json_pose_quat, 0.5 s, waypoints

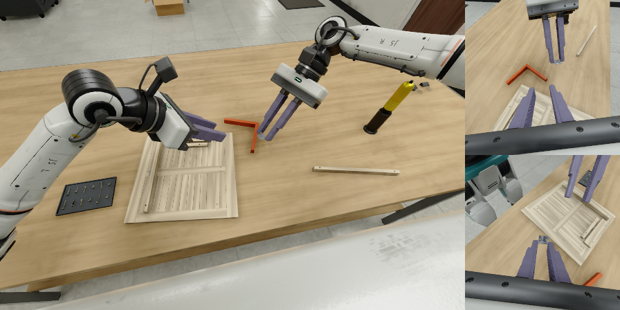R 467 -178 141, -27 56 -78, 88 47 3, 21. L 463 -40 184, 29 -64 -71, -91 -42 0, 32. Base. Head -12 55. Camera 141 -15 538, 56 -12 -82, -21 -98 0
{"right": {"position": [0.467, -0.178, 0.141], "rotation": [0.273, -0.480, -0.814, -0.182], "gripper": 0.021}, "left": {"position": [0.463, -0.040, 0.184], "rotation": [0.206, 0.779, -0.500, 0.318], "gripper": 0.032}, "base": [0.000, 0.000, 0.000], "head": [-0.210, 0.959]}

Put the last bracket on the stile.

{"right": {"position": [0.486, -0.085, 0.152], "rotation": [0.321, -0.495, -0.781, -0.204], "gripper": 0.000}, "left": {"position": [0.466, -0.044, 0.179], "rotation": [0.205, 0.779, -0.500, 0.319]}}
